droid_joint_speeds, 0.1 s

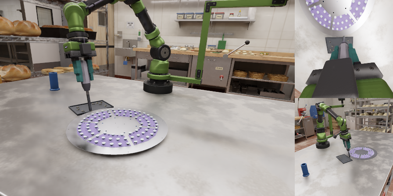R joints 35 32 20 88 -19 73 -112, 448 -125 130, 5 20 -98, 96 -30 -1, 30. Camera 933 319 263, -88 -36 -30, -39 92 5

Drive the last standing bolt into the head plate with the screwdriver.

[0.02, -0.03, 0.00, 0.03, 0.01, 0.00, -0.02, 1.00]
